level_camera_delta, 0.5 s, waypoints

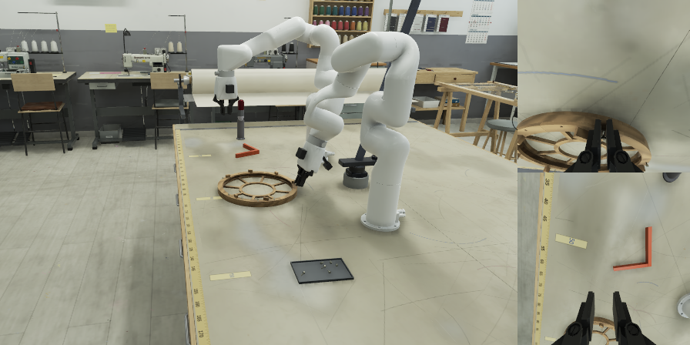R -141 414 1906, 0 100 0, 89 0 45, 24. L 176 600 1512, -34 94 -9, 36 4 -93, 6. Camera 645, 1 35 93, 100 -2 0

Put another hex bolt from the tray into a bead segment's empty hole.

R500500500 L500499500499500500505
